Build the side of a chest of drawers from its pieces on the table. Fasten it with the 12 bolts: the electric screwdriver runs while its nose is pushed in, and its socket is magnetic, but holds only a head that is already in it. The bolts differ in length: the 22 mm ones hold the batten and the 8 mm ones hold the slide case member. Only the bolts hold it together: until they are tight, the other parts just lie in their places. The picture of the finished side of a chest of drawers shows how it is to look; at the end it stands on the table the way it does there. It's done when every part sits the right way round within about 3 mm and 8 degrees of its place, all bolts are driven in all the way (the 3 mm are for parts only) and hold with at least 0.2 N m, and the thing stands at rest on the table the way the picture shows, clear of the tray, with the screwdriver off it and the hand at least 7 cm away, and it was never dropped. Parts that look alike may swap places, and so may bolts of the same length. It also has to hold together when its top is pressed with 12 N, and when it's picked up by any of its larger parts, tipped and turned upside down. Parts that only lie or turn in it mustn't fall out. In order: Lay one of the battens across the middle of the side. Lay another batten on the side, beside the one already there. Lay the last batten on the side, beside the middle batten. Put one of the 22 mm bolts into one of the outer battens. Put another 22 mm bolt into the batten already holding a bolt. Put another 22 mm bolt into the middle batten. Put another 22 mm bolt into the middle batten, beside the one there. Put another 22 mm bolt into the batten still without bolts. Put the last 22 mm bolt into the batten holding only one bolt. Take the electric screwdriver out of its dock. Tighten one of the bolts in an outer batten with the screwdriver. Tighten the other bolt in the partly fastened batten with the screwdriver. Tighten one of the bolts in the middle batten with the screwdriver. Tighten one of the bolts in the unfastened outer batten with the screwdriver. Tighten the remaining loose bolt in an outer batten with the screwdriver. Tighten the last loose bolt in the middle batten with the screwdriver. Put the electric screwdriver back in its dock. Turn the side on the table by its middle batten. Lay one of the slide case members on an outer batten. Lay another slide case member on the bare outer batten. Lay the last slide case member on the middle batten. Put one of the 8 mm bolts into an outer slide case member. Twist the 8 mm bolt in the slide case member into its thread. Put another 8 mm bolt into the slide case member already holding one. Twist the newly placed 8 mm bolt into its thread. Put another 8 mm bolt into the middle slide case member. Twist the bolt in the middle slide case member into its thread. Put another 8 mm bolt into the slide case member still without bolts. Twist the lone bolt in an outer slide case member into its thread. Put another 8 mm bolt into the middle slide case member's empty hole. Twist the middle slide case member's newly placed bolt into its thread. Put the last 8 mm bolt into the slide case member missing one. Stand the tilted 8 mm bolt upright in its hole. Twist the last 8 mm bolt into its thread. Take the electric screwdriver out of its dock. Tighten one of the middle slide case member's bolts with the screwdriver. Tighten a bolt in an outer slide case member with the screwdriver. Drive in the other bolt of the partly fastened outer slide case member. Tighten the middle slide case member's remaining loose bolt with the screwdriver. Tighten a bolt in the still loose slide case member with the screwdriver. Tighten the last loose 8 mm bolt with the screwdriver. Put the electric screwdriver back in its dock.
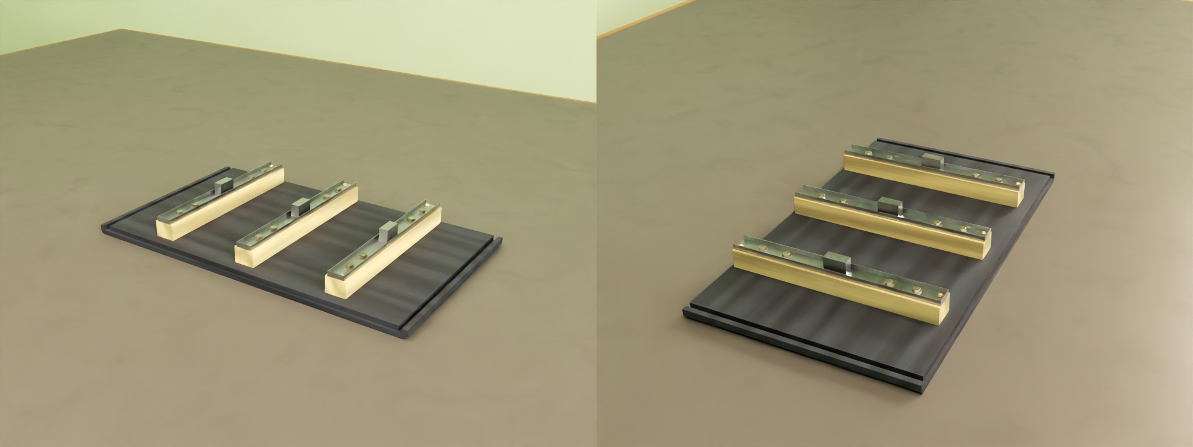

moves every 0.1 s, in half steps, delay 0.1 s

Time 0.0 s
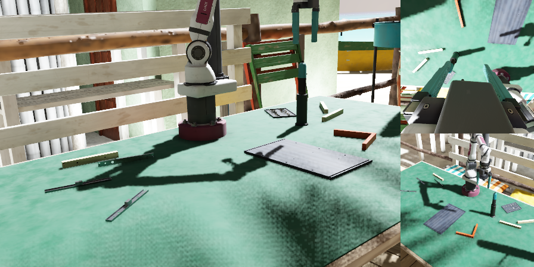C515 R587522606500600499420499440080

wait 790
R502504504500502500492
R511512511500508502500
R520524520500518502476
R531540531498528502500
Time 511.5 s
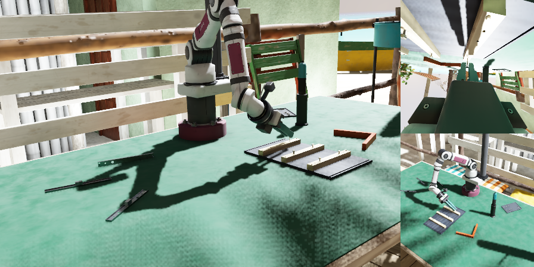C515 R565587559559557557431499572006

hold
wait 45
R498498500
hold
hold
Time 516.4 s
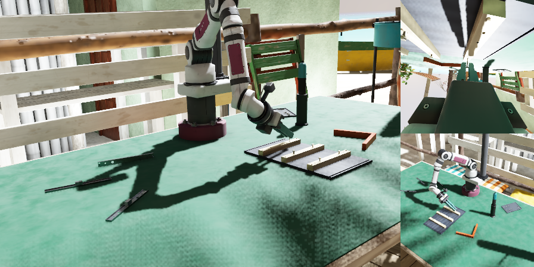C515 R565587559559557557431499572006

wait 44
R500502500
R500506500
hold
hold
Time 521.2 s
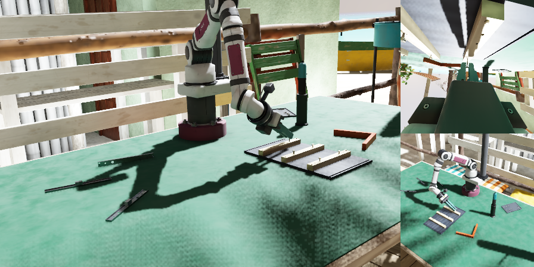C515 R565588559559557557431499572006

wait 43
R500502500
R500504500
R500506500
R498506500
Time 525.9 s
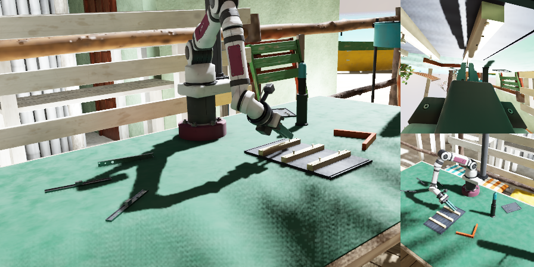C515 R565588559559557557431499572006

R498504500
R500502500500500500514
R500502500500500500505
R500500500
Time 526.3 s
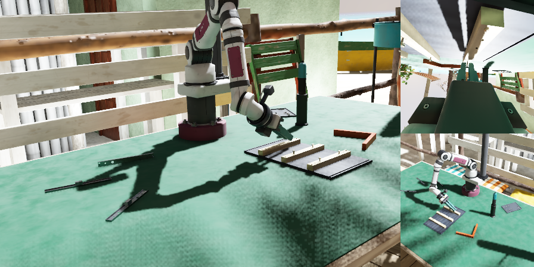C515 R565589559559557557431499572006

hold
hold
hold
hold
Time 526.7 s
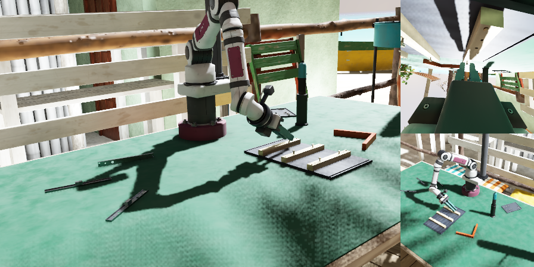C515 R565589559559557557431499572011

hold
hold
hold
hold
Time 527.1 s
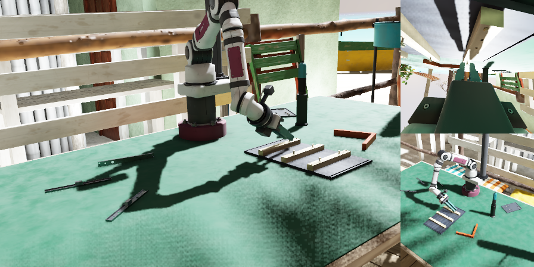C515 R565589559559557557431499572011

hold
hold
hold
hold
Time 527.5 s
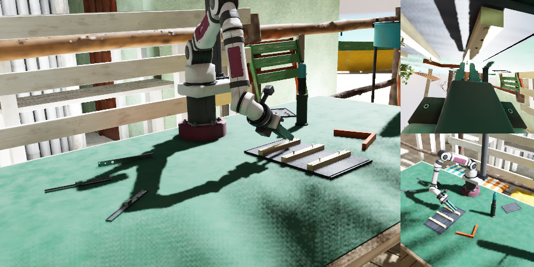C515 R565589559559557557431499572011

hold
hold
hold
hold
